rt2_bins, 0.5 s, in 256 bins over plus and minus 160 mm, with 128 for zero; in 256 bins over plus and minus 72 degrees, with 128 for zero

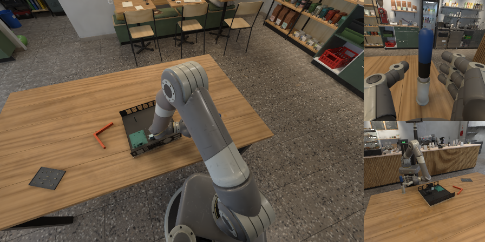R 440 103 153, 35 -94 -6, -94 -35 0, 71, tips 0 -48 176, 30 46 178, 0 47 178, -30 46 178. Base. Head 12 56. Camera 10 172 789, 55 12 -83, 21 -98 0

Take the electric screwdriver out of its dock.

0 131 121 127 128 128 128 136 128 130 128 128 126 128 128 126 128 128 126 128 128 128 128 128 128
